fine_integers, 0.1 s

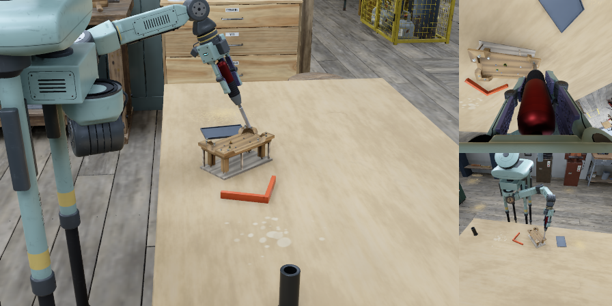R 549 480 228, 40 -5 -91, 56 80 21, 35. Base. Camera 477 -1224 760, 4 91 -41, 100 -4 0
54874,48000,22753,8748,25884,1205,3541,0,0,0

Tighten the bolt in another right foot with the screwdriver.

55285,47987,24354,8921,26400,1056,0,2,9,-1
